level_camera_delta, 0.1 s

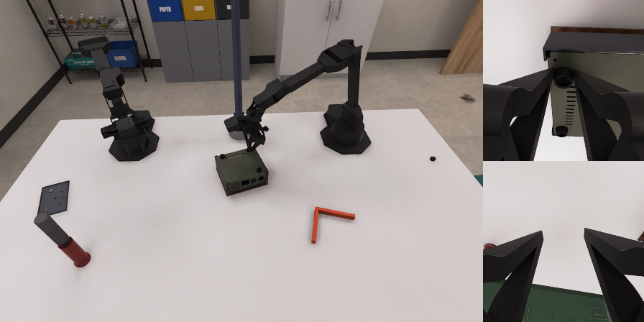R -370 623 668, 12 96 -24, 89 1 46, 40. L 15 725 781, -17 98 -4, 30 1 -95, 19. Camera 810, -2 71 70, 100 2 0

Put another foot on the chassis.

R500500500 L499500503501500500515
